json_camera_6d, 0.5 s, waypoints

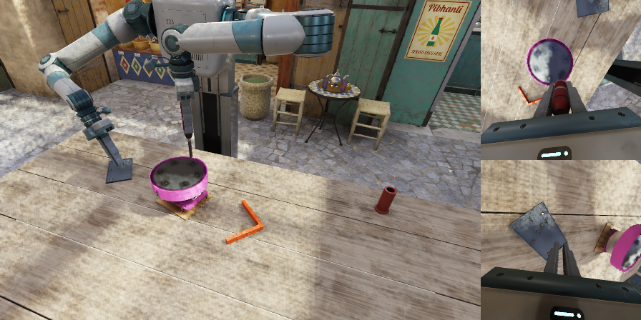R -481 6 1056, 41 86 30, 80 -18 -57, 11. L -167 -108 855, -2 80 60, -25 -58 77, 30. Base. Camera 698, 2 -81 -59
{"right": {"position": [-0.481, 0.006, 1.056], "rotation": [0.434, -0.472, 0.767, 0.803, -0.183, -0.567], "gripper": 0.011}, "left": {"position": [-0.167, -0.108, 0.855], "rotation": [-0.969, 0.133, -0.209, -0.247, -0.583, 0.774], "gripper": 0.030}, "base": [0.000, 0.000, 0.000]}

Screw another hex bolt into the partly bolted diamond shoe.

{"right": {"position": [-0.505, 0.000, 1.086], "rotation": [-0.090, -0.400, 0.912, 0.993, -0.106, 0.051], "gripper": 0.011}, "left": {"position": [-0.161, -0.099, 0.863], "rotation": [-0.963, 0.146, -0.228, -0.270, -0.581, 0.768], "gripper": 0.020}, "base": [0.000, 0.000, 0.000]}
